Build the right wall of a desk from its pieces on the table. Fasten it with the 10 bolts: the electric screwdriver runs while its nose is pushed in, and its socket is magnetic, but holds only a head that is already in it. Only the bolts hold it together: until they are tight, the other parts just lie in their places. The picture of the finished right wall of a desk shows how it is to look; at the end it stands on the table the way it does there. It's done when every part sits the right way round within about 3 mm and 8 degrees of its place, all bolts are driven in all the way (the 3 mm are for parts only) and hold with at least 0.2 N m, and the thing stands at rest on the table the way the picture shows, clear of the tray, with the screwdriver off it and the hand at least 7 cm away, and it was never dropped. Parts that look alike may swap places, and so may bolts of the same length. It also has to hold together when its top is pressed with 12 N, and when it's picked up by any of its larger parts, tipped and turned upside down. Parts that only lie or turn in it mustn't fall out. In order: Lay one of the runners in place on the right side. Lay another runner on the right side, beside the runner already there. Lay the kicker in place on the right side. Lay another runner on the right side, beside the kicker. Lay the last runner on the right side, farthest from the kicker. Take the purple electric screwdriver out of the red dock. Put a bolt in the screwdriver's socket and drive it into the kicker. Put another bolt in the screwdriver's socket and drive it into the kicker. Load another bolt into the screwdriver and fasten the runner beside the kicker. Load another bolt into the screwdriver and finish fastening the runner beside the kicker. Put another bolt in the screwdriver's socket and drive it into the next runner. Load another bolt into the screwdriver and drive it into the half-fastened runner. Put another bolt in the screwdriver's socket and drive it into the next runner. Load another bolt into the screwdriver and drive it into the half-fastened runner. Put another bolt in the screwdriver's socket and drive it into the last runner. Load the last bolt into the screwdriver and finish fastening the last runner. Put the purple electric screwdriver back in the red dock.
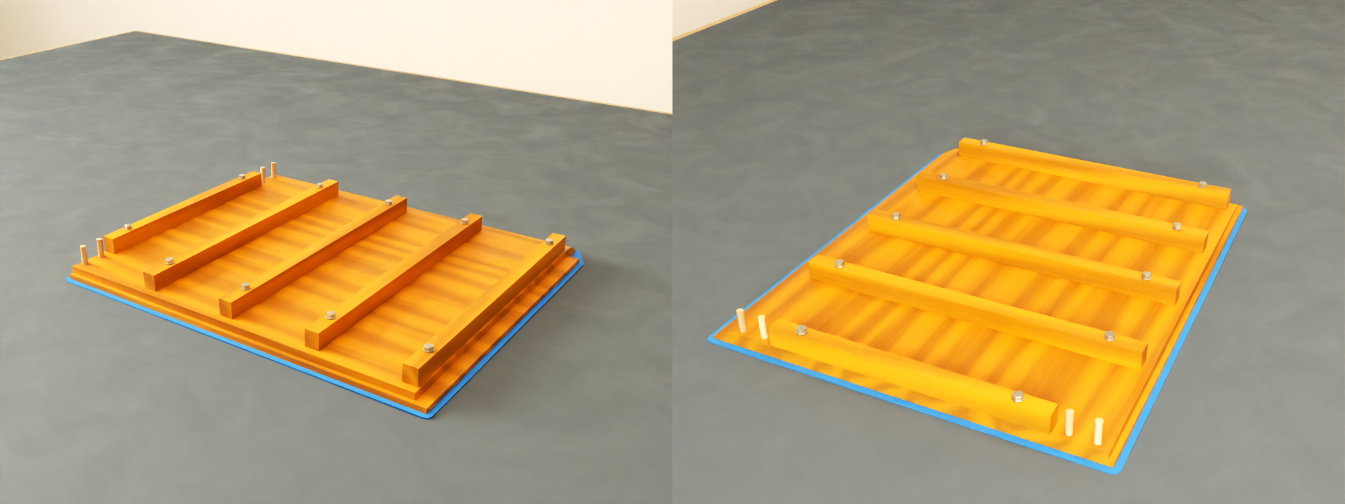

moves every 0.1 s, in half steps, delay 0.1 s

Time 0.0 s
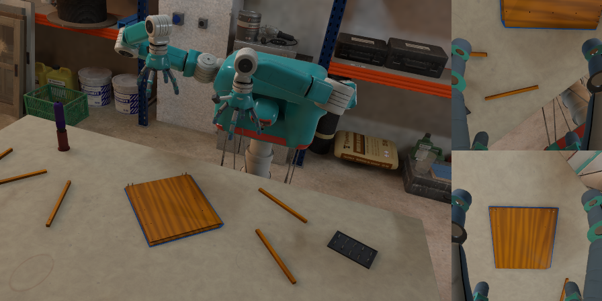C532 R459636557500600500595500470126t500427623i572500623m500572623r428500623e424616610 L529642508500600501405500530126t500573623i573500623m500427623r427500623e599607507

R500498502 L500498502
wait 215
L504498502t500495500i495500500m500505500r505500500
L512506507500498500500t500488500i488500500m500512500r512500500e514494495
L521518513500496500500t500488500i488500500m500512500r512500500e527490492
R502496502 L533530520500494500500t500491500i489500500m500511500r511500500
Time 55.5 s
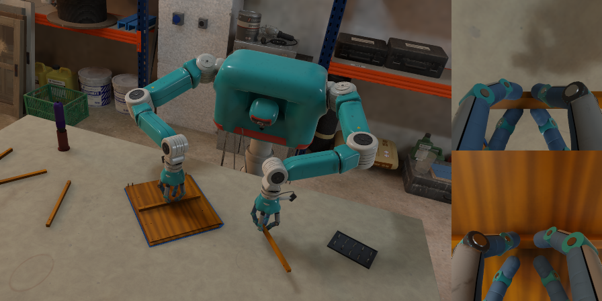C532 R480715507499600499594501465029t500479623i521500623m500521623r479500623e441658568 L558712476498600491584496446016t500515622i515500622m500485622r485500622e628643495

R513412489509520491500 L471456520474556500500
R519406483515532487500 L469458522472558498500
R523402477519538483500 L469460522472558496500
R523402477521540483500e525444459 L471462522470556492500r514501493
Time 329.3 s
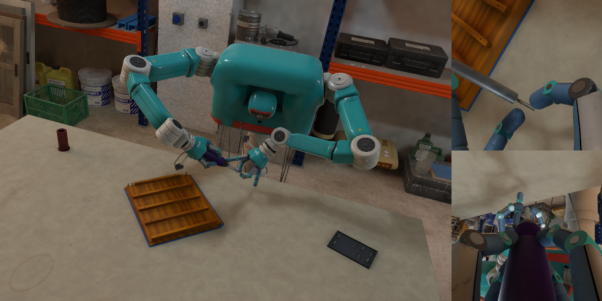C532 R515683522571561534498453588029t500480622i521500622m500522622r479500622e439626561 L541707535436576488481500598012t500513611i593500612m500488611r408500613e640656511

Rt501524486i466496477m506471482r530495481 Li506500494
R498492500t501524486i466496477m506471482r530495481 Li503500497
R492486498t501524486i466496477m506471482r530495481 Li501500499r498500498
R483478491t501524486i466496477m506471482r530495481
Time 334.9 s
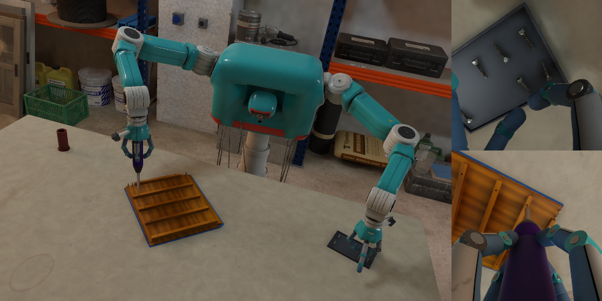C532 R450680512501600500487501599029t500480622i521500622m500522622r479500622e430607579 L640720459503600499592497461008t500511611i594500611m500489611r404500608e673647521

Rt501524486i465496476m506470482r530496481
Rt501524486i465496476m506470482r530496481
Rt501524486i466496476m506470482r530496481
Rt501524486i466496477m506470482r530496481
Rt501524486i466496477m506470482r530496481
Rt501524486i465496476m506470482r530496481
Rt501524486i465496476m506470482r530496481
Rt501524486i466496477m506470482r530496481
Rt501524486i466496477m506470482r530496481
R502496502t501524486i465496476m506470482r530496481 L500498502
R502500500t501524486i465496476m506470482r530496481 L500502502
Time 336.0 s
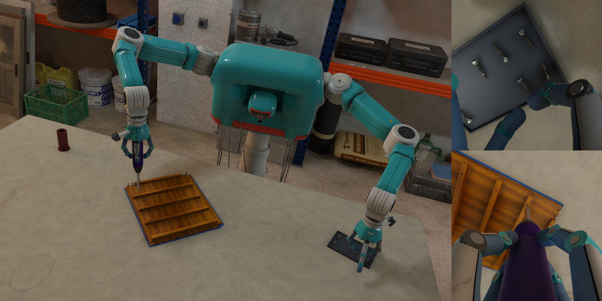C532 R450680512501600499487501599029t500480622i521500622m500522622r479500622e430607579 L640720459503600499592497461008t500511611i594500611m500489611r404500608e673647521

R502504500t501524486i466496477m506470482r530496481 L500510502
R500504500t501524486i466496477m506470482r530496481 L502520502
R500504502t501524486i465496476m506470482r530496481 L502526502
R502502502t501524486i465496476m506470482r530496481 L502524502
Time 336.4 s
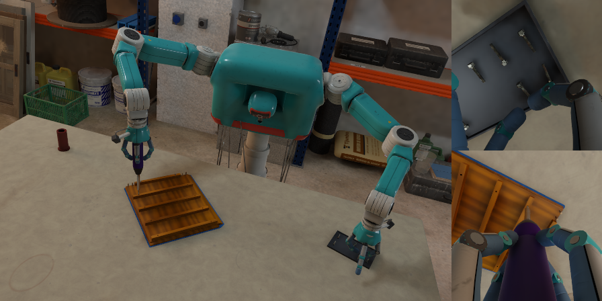C532 R450682511501600499487501599029t500480622i521500622m500522622r479500622e430608579 L640724459503600499592497461008t500511611i594500611m500489611r404500608e672650521

R502500502t501524486i466496477m506470482r530496481 L502518502
Rt501524486i466496477m506470482r530496481 L502512502498502502500
R500496502t501524485i465496476m506470481r530496481 L502508500
R502496502t501524486i465496476m506470482r530496481 L500504500500500500500
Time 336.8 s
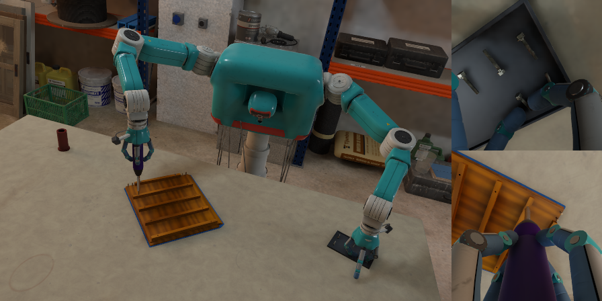C532 R450683511501600500487501599029t500480622i521500622m500522622r479500622e430608578 L640728459502600498592497460008t500511611i594500611m500489611r404500608e672652521

Rt501524486i466496477m506470482r530496481
R502498502t501524486i466496477m506470482r530496481
Rt501524486i465496477m506470482r530496481 Lm500499501
R500494502t501524486i465496476m506470482r530496481
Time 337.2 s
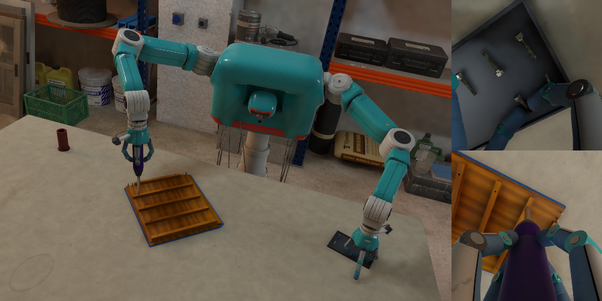C532 R450684511501600500487501599029t500480622i521500622m500522622r479500622e430609578 L640728459502600499592497461008t500511611i594500611m500490610r404500608e671652521

Rt501524486i465496476m506470481r530496481 Lt500501501
Rt501524486i465496476m506470482r530496481 Lm500498502
Rt501524486i465496476m506470482r530496481
Rt501524486i465496476m506470482r530496481
R502496502t501524486i465496476m506470482r530496481
R502500502t501524486i465496476m506470481r530496481 L500500502
R502504502t501524486i465496476m506470481r530496481 Lt500496501m500503502
R500504502t501524486i465496476m506470481r530496481 Lm500504501
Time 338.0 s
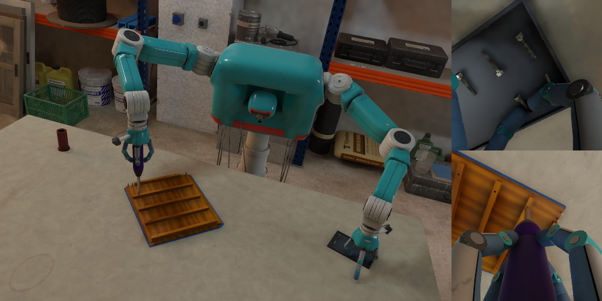C532 R450685512501600499487501599029t500480622i521500622m500522622r479500622e430609578 L640728459502600499592497461007t500511611i594500611m500490610r404500608e671652521

R500504502t501524486i465496476m506470481r530496481 Lt500495500
R502504502t501524486i465496476m506470481r530496481 L502502502t500495500m500505500
R502502502t501524486i466496477m506470482r530496481 Lt500499499m500501499
R500506502t501524486i466496477m506470482r530496481 Lt500498498i501500499m500504497r503500502
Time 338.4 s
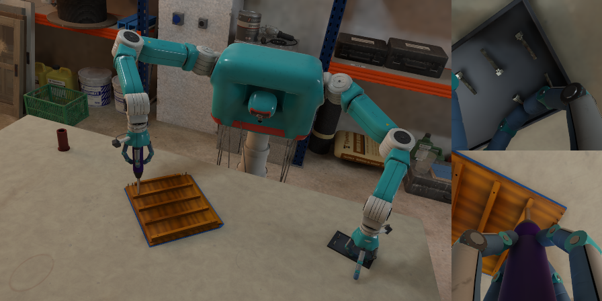C532 R450686512501600499487501599029t500480622i521500622m500522622r479500622e429610578 L640728459502600498592497461000t500505611i594500611m500494611r404500608e671652521

R500508502t501524486i466496476m506470481r530496481 Li499500501m500505496r505500504
R500508502t501524486i465496476m506470481r530496481 Li498500502r505500504
Rt501524486i466496476m506470481r530496481 Li497500502r504500503
R500506502t501524486i466496477m506470481r530496481 Lr505500503
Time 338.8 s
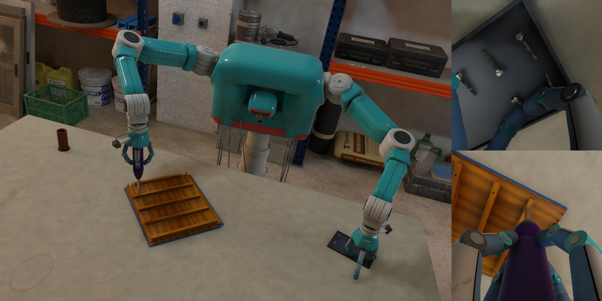C532 R450687511501600499487501599029t500480622i521500622m500522622r479500622e429610578 L640728459502600498592497461000t500505610i592500612m500494610r408500612e671652521

Rt501524486i466496477m506470481r530496481 Li498500502r505500503
R500506502t501524486i466496477m506470481r530496481 Li495500503
Rt501524486i466496477m506470481r530496481 Lr502500502
R502506502t501524486i466496477m506470481r530496481 Lt500497498i495500503m500506497r502500502
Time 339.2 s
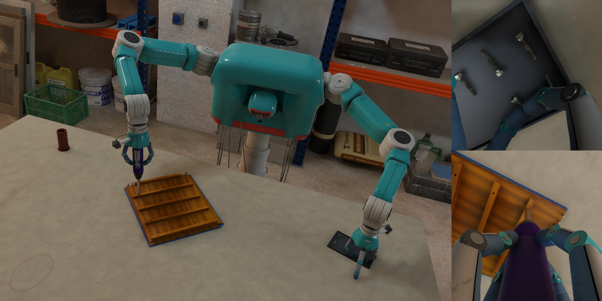C532 R450687511501600499487501599029t500480622i521500622m500522622r479500622e429610578 L640728459502600498592497461000t500505610i590500614m500494610r412500614e671652521

Rt501524486i466496477m506470481r530496481 Li494500504m500507496r504500503
R500506502t501524486i466496477m506470481r530496481 Lt500496498r506500504
Rt501524486i466496477m506470481r530496481
R500506502t501524486i466497477m506470481r530496481
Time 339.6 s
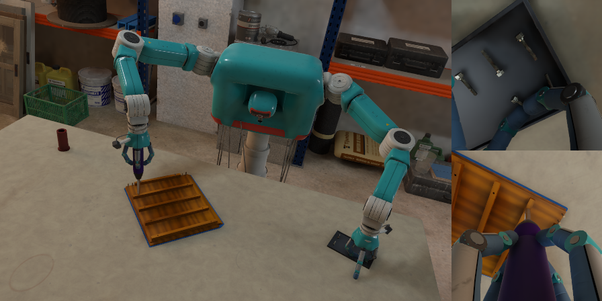C532 R450687511501600499487501599029t500480622i521500622m500522622r479500622e430610578 L640728459502600498592497461000t500505610i589500615m500494610r412500615e671652521

R500506502t501524486i466497477m506470481r530496481 Lt500496497
Rt501524486i466497477m506470481r530496481 Li494500504r506500504
Rt501524486i466497477m506470481r530496481
R500506502t501524486i466497477m506470481r530496481
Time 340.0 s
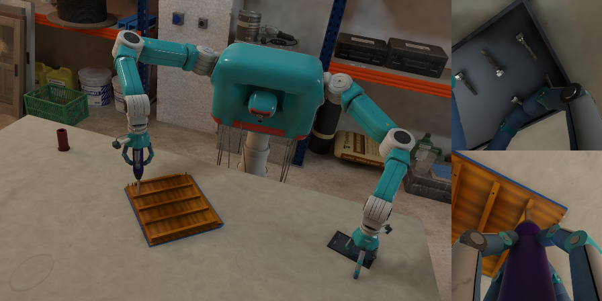C532 R450687511501600499487501599029t500480622i521500622m500522622r479500622e430610578 L640728459502600498592497461000t500505611i588500615m500494610r412500615e671652521

Rt501524486i466497477m506470481r530496481
Rt501524486i466497477m506470481r530496481
R500506502t501524486i466497477m506470481r530496481
Rt501524486i466497477m506470481r530496481
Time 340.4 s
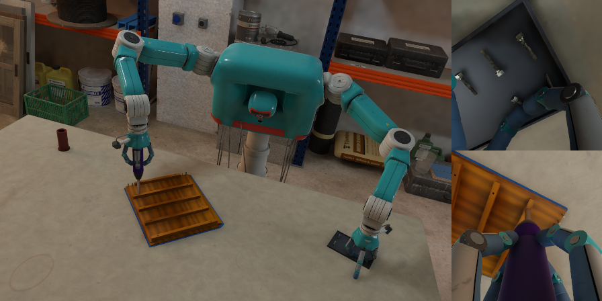C532 R450688511501600499487501599029t500480622i521500622m500522622r479500622e430610578 L640728459502600498592497461000t500505611i588500615m500494610r412500615e671652521

Rt501524486i466497477m506470481r530496481
R500506502t501524486i466497477m506470481r530496481
Rt501524486i466497477m506470481r530496481
Rt501524486i466497477m506470481r530496481
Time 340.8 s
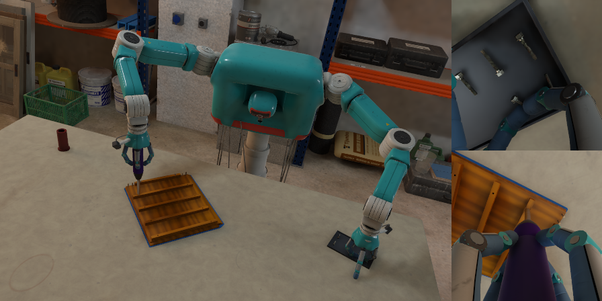C532 R450688511501600499487501599029t500480622i521500622m500522622r479500622e429611578 L640728459502600498592497461000t500505611i588500615m500494610r412500615e671652521

R500506502t501524486i466497477m506470481r530496481
Rt501524486i466497477m506470481r530496481
Rt501524486i466497477m506470481r530496481
Rt501524486i466497477m506470481r530496481
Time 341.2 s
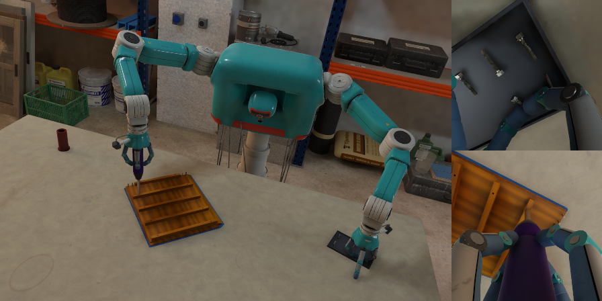C532 R450688511501600499487501599029t500480622i521500622m500522622r479500622e429611578 L640728459502600498592497461000t500505611i588500615m500494610r412500615e671652521

Rt501524486i466497477m506470481r530496481 Lm500507495
Rt501524486i466497477m506470481r530496481
Rt501524486i466497477m506470481r530496481
Rt501524486i466497477m506470481r530496481
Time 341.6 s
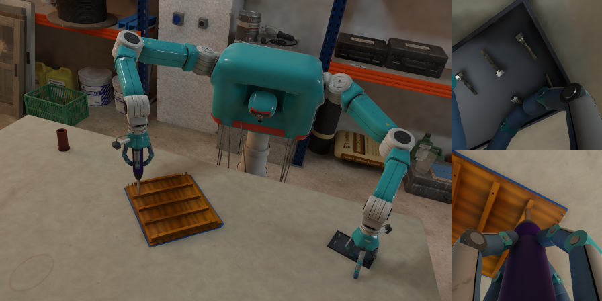C532 R450688511501600499487501599029t500480622i521500622m500522622r479500622e429611578 L640728459502600498592497461000t500505611i588500615m500494610r412500615e671652521

Rt501524486i466497477m506470481r530497481
Rt501524486i466497477m506470481r530497481
Rt501524486i466497477m506470481r530497481
Rt501524486i466497477m506470481r530497481
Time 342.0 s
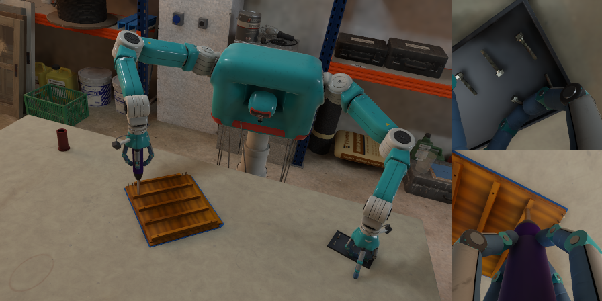C532 R450688511501600499487501599029t500480622i521500622m500522622r479500622e429611578 L640728459502600498592497461000t500505611i588500615m500494610r412500615e671652521

Rt501524486i466497477m506470481r530497481
Rt501524486i466497477m506470481r530497481
Rt501524486i466497477m506470481r530497481 L500498500
Rt501524486i466497477m506470481r530497481 L500490500
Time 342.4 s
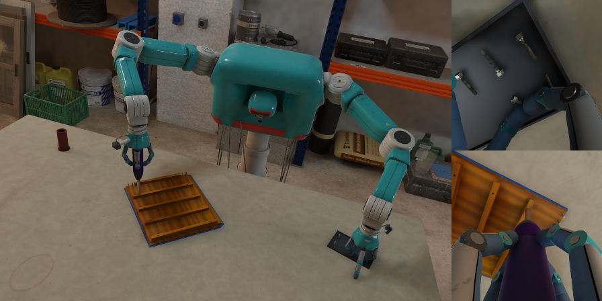C532 R450688511501600499487501599029t500480622i521500622m500522622r479500622e429611578 L640728459502600498592497461000t500505611i588500615m500494610r413500615e671652521

Rt501524486i466497477m506470481r531497481 L498476500500502500500
Rt501524486i466497477m506470481r531497481 L494460502500506502500i494500503r506500503
R500506504t501524486i466497477m506470481r530497481 L478446501500520504500i494500503r506500503
Rt501524486i466497477m506470481r530497480 L454442501500540506500i495500503r506500503
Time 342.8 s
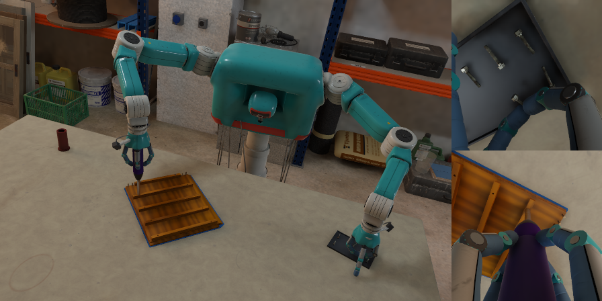C532 R450688511501600499487501599029t500480622i521500622m500522622r479500622e429611577 L639723459501600498590498457000t500505610i581500619m500494610r419500619e672648520

Rt501524486i466497477m506470481r531497480 L434440498498556508500i495500503r505500502
R500504502t501524486i466497477m506470481r530497480 L426442499495564510500i496500502
R502504502t501524486i466497477m506469481r530497481 L426446501493566510500i498500501
Rt501524486i466497477m506469481r530497481 L431454508491564509500
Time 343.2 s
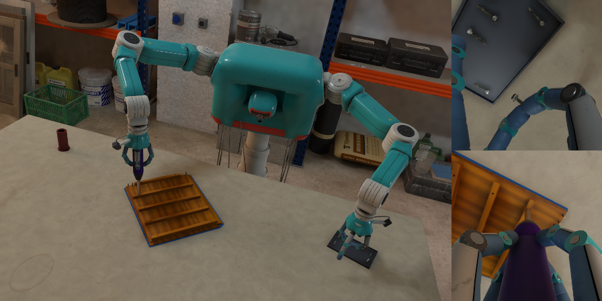C532 R450688511501600499487501599029t500480622i521500622m500522622r479500622e430611577 L625711459494600497564501424000t500505610i576500622m500494610r425500622e669644518

R500506502t501524486i466497478m506469481r530497481 L431462516489566509500i499500500
Rt501524486i466497478m506469481r530497481 L428468524487570509500
Rt501524486i466497477m506469481r530497481 L426470531483578509500
Rt501524486i466497477m506469481r530497481 L423470539481584509500
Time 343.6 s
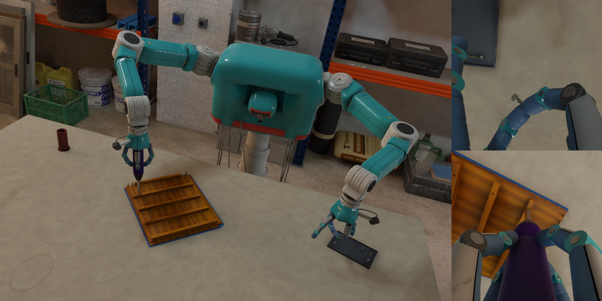C532 R450688511501600499487501599029t500480622i521500622m500522622r479500622e430611577 L609703462485599494518496402000t500505610i575500622m500494610r425500622e668643517

Rt501524486i466497477m506469481r530497481 L423472545479586509500
Rt501524486i466497477m506469481r530497481 L425476549479586511500
Rt501524486i466497477m506469481r530497481 L427478554477588511500
Rt501524486i466497477m506469481r530497481 L426482556475588510500
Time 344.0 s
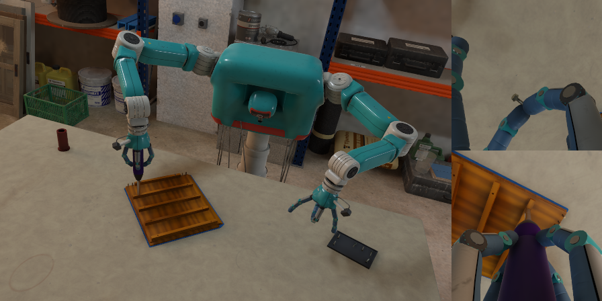C532 R450689511501600499487501599029t500480622i521500622m500522622r479500622e430611577 L592698472473596492456480412000t500505610i575500622m500494610r425500622e667643516

R500506504t501524486i466497477m506469481r530497481 L426484558471586508500t500497498
Rt501524486i466497478m506469481r530497481 L426486558468582506500
Rt501524486i466497478m506469481r530497481 L426490560462582506500e479500491
R500506502t501524486i466497477m506469481r530497481 L428492562459580508500
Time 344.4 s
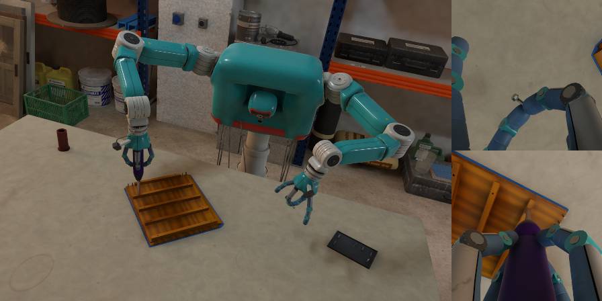C532 R450689511501600499487501599029t500480622i521500622m500522622r479500622e430611577 L576695484463592491415462463000t500505610i575500622m500494610r425500622e663644514

Rt501524486i466497477m506469481r530497481 L432494566459578508500
Rt501524486i466497477m506469481r530497481 L436498568460576506500
R500504502500502500500t501523486i466497477m506469481r530497481 L440502570460572506500
Rt501523487i466497478m506469481r530497481 L443506573460568506500
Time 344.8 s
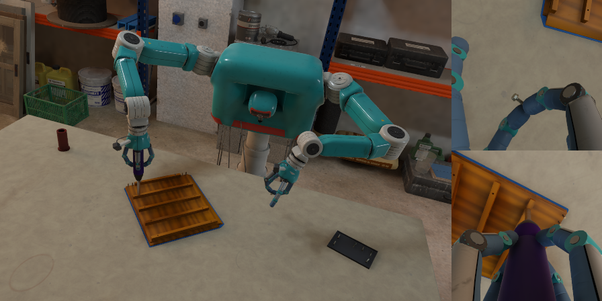C532 R450689511501600499487501599029t500480622i521500622m500522622r479500622e430611577 L561695498452587488414457528000t500505610i575500622m500495610r425500622e657646513

Rt501524486i466497478m506469481r530497481 L451510571464564504500
Rt501524486i466497478m506469481r530497481 L456514569466558504500
Rt501524486i466497478m506469481r530497481 L462518570466554504500
R500506502t501524486i466497477m506469481r530497481 L467524576464552504500
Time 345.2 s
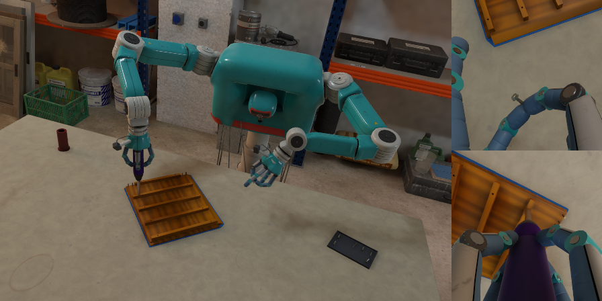C532 R450689511501600499487501599029t500480622i521500622m500522622r479500622e430611577 L550698514444582489440469573000t500505610i575500622m500495610r425500622e651650512

Rt501524486i466497477m506469481r530497481 L469526578464548504500e464524498
Rt501524486i466497477m506469481r530497481 L469528580462546504500
Rt501524486i466497477m506469481r530497481 L472526568468540504500
Rt501524486i466497477m506469481r530497481 L481516547478526503500
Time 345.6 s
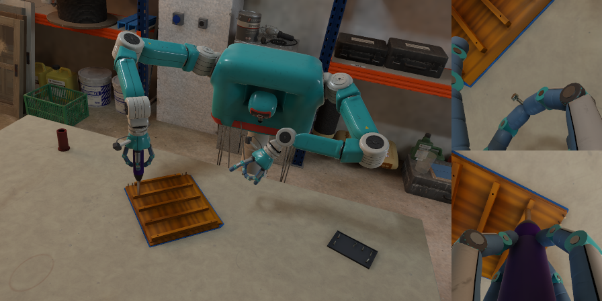C532 R450689511501600499487501599029t500480622i521500622m500522622r479500622e430611577 L543704531438577488472492596000t500505610i575500622m500495610r425500622e643656512

Rt501523486i466497477m506469481r530497481 L491508523488514501500
Rt501524486i466497477m506469481r530497481 L495502510496506500500
Rt501524486i466497478m506469481r530497481
Rt501524486i466497478m506469481r530497481
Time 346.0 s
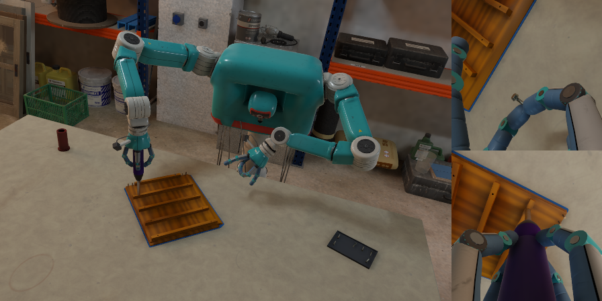C532 R450689511501600499487501599029t500480622i521500622m500522622r479500622e430611577 L541706535436576488481500598000t500505610i575500622m500495610r425500622e641658512

Rt501524486i466497477m506469481r530497481
Rt501524486i466497477m506469481r530497481 Lm500507494
Rt501524486i466497477m506469481r530497481
Rt501524486i466497477m506469481r530497481
Rt501524486i466497477m506469481r530497481
Rt501524486i466497477m506469481r530497481
Rt501524486i466497477m506469481r530497481
Rt501524486i466497477m506469481r530497481
Rt501524486i466497477m506469481r530497481
Rt501524486i466497477m506469481r530497481
Rt501524486i466497477m506469481r530497481
Rt501524486i466497477m506469481r530497481
Rt501524486i466497477m506469481r530497481
R500500504t501524486i466497477m506469481r530497481
R500494502t501524486i466497478m506469481r530497481
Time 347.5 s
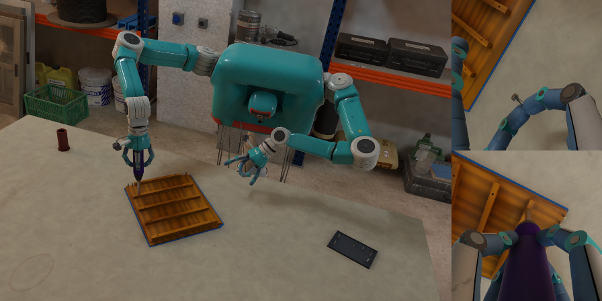C532 R450689511501600499487501599029t500480622i521500622m500522622r479500622e430611577 L541707535436576488481500598000t500505610i575500622m500495610r425500622e641658512

R500480502t501523487i466497478m506469481r530497481
R500464502t501523487i466497478m506469481r530497481
R510454499502500494500t501525486i464497475m506469481r530497481
R524458497507500488500t501525485i465497475m506469481r530497481
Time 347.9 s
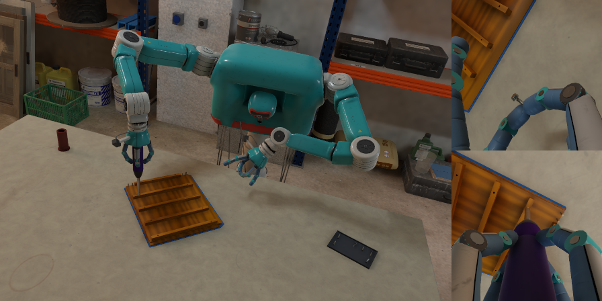C532 R451683511502600500487500599029t500480623i521500623m500522622r479500622e430609578 L541707535436576488481499598000t500505610i575500622m500495610r425500622e641658512

R542472495513500479500t501525485i465497476m506469481r530497481
R563484492520500467500t501525485i465497476m506469481r530497481
R575494491524500461500t501525486i465497476m506469481r530497481e525522453
R579500491524500461500t501524486i465497476m506469481r530497481
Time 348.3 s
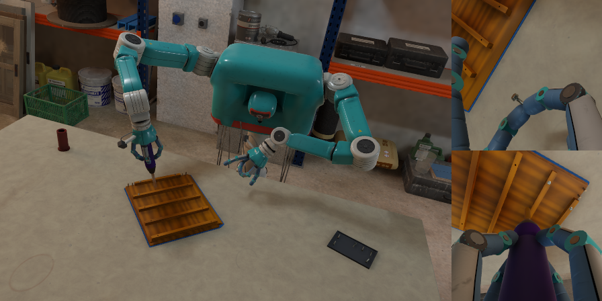C532 R464680510524596514486489598029t500480623i521500622m500522622r479500622e433612571 L541707535436576488481499598000t500505610i575500622m500495610r425500622e641658512

R579498491524502461500t501524486i465497476m506469481r530497481
R575496493525502459500t501525485i465497476m506469481r530497481
R575496493525500459500t501525485i465497476m506469480r530497481
R577498491524500461500t501524485i465497476m506469480r530497481
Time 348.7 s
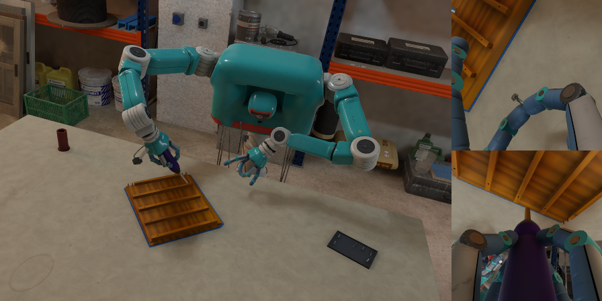C532 R481680508551581531481475595029t500480623i521500622m500522622r479500622e440621561 L541706535436576488481499598000t500505610i575500622m500495610r425500622e641658512

R579500491524500461500t501524486i465497476m506469481r530497481
R579500493524500461500t501524485i465497476m506469480r530497481
R574502499522500465500t501524485i466497476m506469480r530497481
R564506508518500473500t501524485i466497476m506469480r530497481
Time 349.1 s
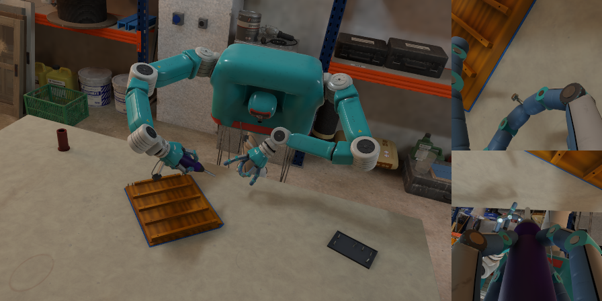C532 R498681507570557544473464589029t500480622i521500622m500522622r479500622e448632553 L541706535436576488481499598000t500505610i575500622m500495610r425500622e641658512

R549508521511500483500t501524486i466497476m506469480r530497481
R534508532505500490500t501524486i465497476m506469480r530497481
R520506531t501524486i466497476m506469480r530497481e483498513
R511504523t501524486i466497477m506469481r530497481
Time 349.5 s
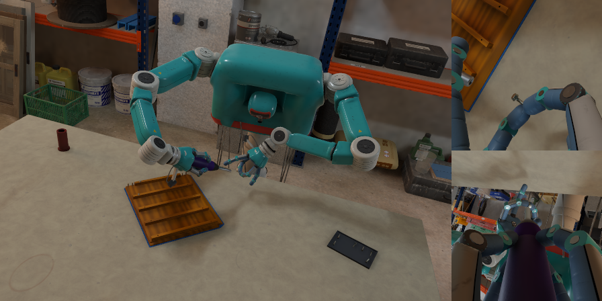C532 R506683512574548547469462587029t500480622i521500622m500522622r479500622e447636554 L541706535436576488481500598000t500505610i575500622m500495610r425500622e641658512

R507500514t501524486i466497477m506469481r530497481
Rt501524486i466497476m506469480r530497481
Rt501524486i465497476m506469480r530497481
Rt501524486i466497476m506469480r530497481
